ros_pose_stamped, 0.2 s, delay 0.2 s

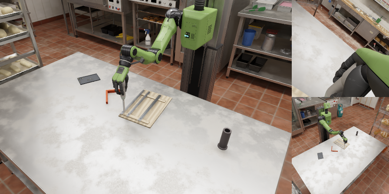R 731 -54 174, 9 3 -100, 97 21 9, 21, tips 16 17 124, 24 52 125, 6 54 126, -10 43 56. Base. Camera 1399 643 845, -63 -50 -59, -62 78 0
pose: {position: {x: 0.7308, y: -0.0542, z: 0.1743}, orientation: {x: 0.628, y: 0.777, z: 0.039, w: 0.024}}
gripper: {position: 0.0207}
thumb: {thumb_x: 0.0158, thumb_y: 0.0173, thumb_z: 0.1244}
index: {index_x: 0.0244, index_y: 0.0521, index_z: 0.1251}
middle: {middle_x: 0.0056, middle_y: 0.0541, middle_z: 0.1255}
ring: {ring_x: -0.0104, ring_y: 0.0435, ring_z: 0.0560}
base: {forward: 0.0000, left: 0.0000, turn_left: 0.000}

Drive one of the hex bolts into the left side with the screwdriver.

pose: {position: {x: 0.7310, y: -0.0568, z: 0.1805}, orientation: {x: 0.631, y: 0.774, z: 0.039, w: 0.024}}
gripper: {position: 0.0059}
thumb: {thumb_x: 0.0158, thumb_y: 0.0364, thumb_z: 0.1211}
index: {index_x: 0.0213, index_y: 0.0419, index_z: 0.1205}
middle: {middle_x: 0.0052, middle_y: 0.0430, middle_z: 0.1196}
base: {forward: -0.0001, left: 0.0000, turn_left: 0.000}
